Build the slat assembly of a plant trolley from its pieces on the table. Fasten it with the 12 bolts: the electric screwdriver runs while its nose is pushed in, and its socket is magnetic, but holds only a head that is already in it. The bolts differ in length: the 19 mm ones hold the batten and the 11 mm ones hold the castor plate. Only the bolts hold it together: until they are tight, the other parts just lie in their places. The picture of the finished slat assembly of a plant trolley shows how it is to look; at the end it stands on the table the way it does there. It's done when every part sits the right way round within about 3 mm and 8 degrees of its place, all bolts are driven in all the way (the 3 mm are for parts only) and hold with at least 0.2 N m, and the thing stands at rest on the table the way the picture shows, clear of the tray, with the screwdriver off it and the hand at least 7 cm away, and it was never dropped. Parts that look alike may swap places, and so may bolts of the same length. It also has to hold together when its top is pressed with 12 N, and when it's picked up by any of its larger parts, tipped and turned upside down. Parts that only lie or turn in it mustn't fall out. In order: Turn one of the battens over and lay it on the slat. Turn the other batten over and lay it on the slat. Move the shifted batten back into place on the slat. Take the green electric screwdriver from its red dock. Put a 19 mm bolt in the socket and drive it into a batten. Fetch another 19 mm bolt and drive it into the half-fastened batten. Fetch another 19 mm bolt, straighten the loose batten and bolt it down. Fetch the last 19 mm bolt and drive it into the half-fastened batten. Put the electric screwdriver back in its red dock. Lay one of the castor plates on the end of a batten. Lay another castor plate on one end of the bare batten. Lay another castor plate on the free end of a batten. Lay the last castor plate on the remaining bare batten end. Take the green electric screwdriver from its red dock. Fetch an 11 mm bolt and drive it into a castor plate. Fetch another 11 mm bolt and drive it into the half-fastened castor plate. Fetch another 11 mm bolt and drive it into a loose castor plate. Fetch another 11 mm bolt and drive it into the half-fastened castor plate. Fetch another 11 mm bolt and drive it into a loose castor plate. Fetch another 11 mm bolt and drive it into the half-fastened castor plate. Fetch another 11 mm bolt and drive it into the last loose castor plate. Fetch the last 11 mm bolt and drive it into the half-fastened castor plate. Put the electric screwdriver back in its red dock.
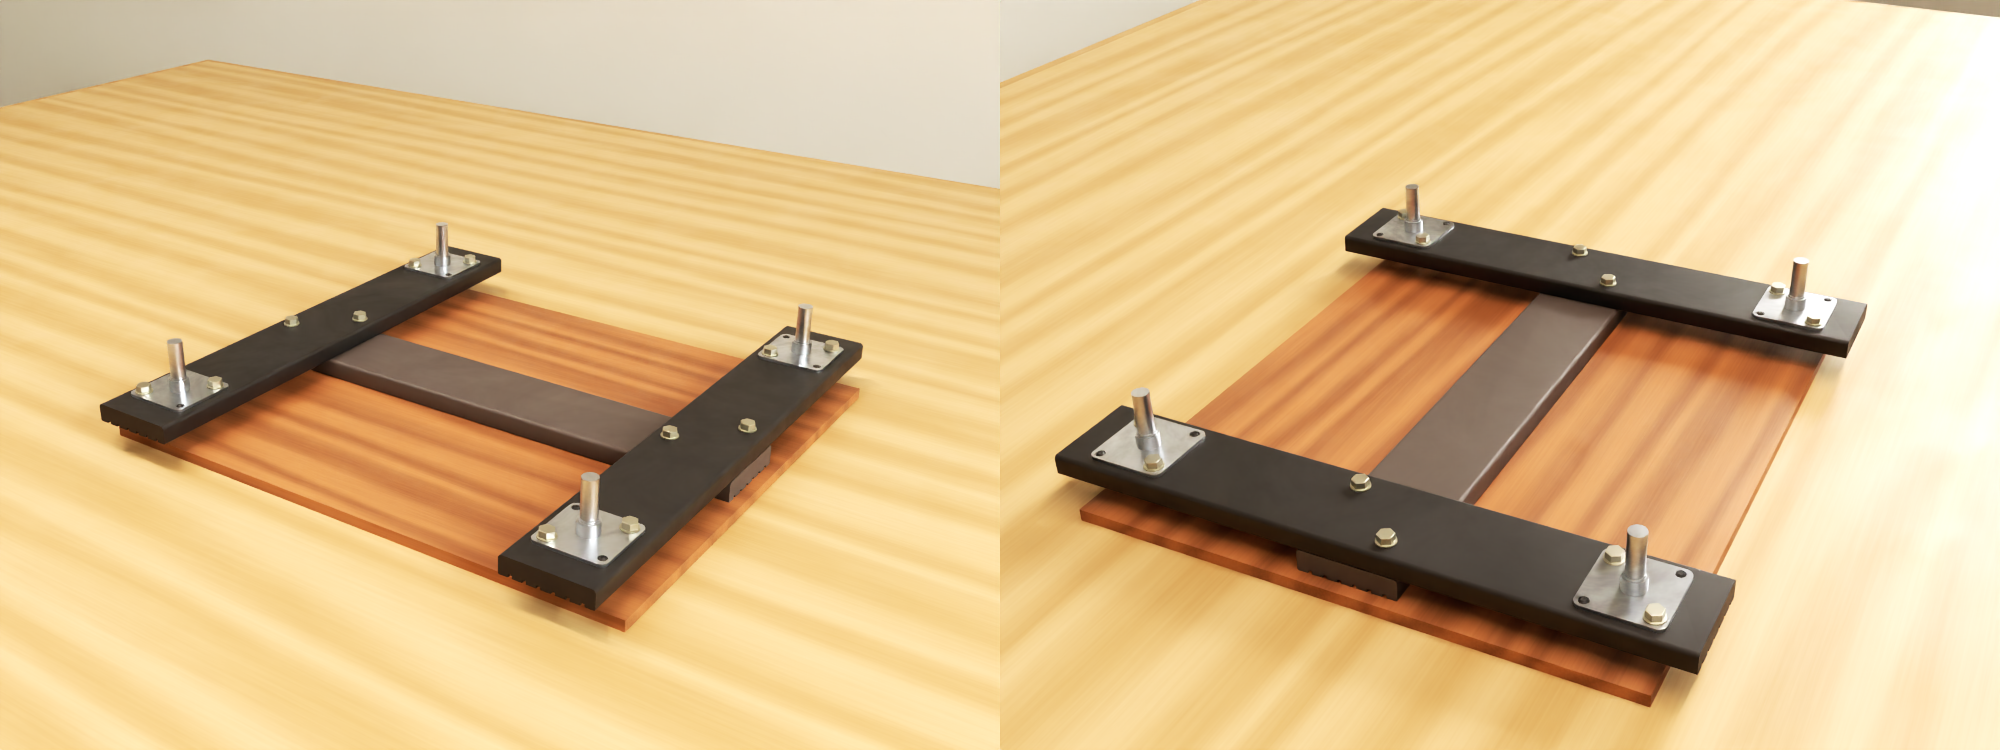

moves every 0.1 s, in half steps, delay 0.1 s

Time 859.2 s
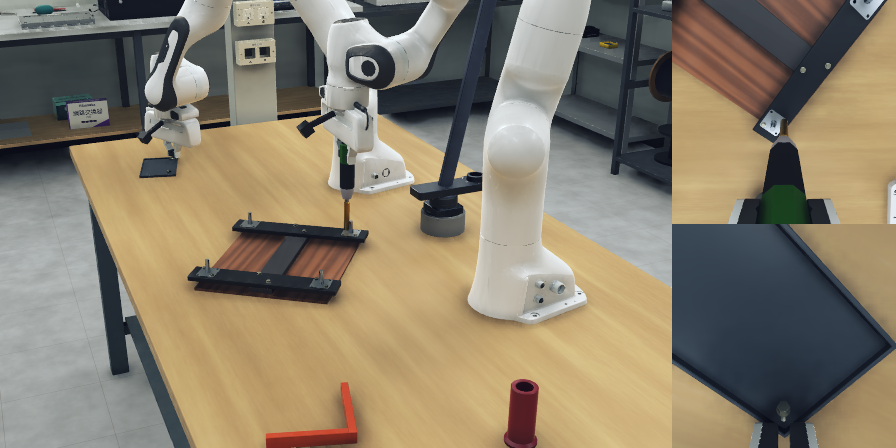C523 R383694839500600500424499565008e448559795 L502649694497600500462499593030e579532632

R500504500
hold
hold
R502502501
hold
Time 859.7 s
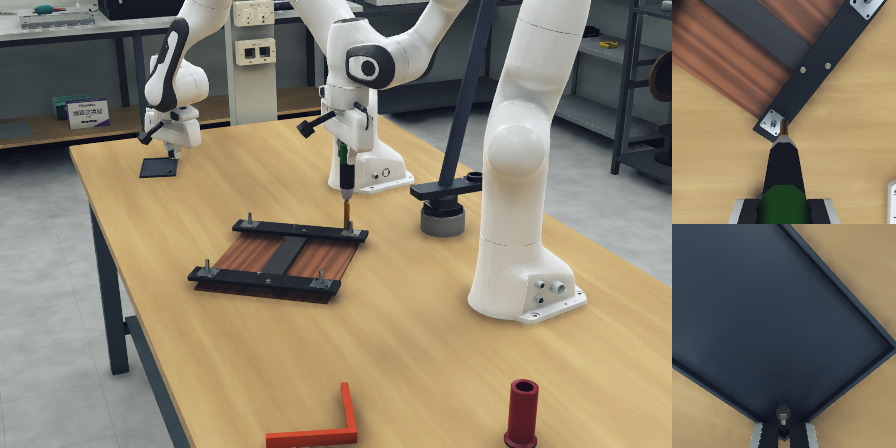C523 R383694839500600500424499565008e448559795 L502649694497600500462499593030e579532632

R500502500
R498500496
R496500495
R495500494
R495500494
